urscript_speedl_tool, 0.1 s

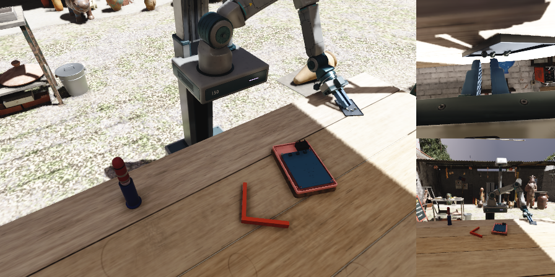R 578 660 888, 45 47 -76, 86 0 51, 12. Base. Camera 688, -1 69 72, 100 2 0

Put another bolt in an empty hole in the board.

speedl(in_tool([0.015, -0.001, 0.020, 0.00, 0.00, 0.00]), a=5)
rq_move(227)
set_base([0.000, 0.000, 0.00])
